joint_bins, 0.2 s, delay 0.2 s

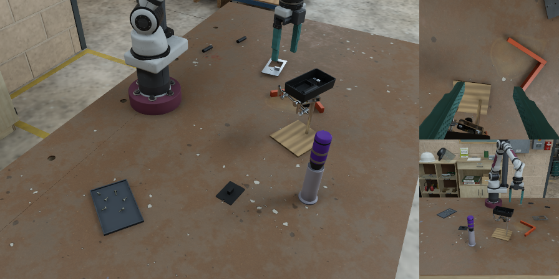R joints -21 20 98 -21 72 22, 369 141 211, 1 0 -100, 35 94 0, 68. Camera 682 -855 767, -37 66 -66, 87 49 1

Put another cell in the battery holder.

104 123 146 132 113 155 218
